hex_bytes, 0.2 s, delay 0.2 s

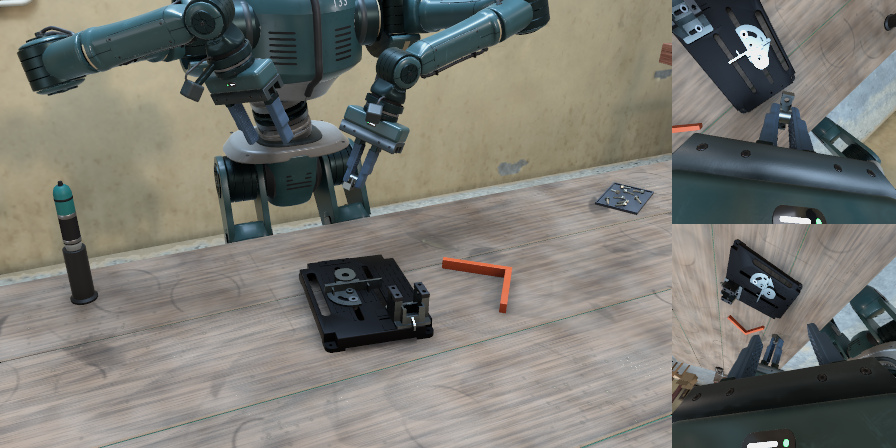R -110 345 994, 34 93 15, -82 22 53, 64. L 34 459 1080, -35 93 -14, -83 -24 49, 14. Base. Camera 655, 0 45 89, 100 0 0

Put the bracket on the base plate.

9449208186D28E65C06C38088059B986C6D3AAAF17800800800
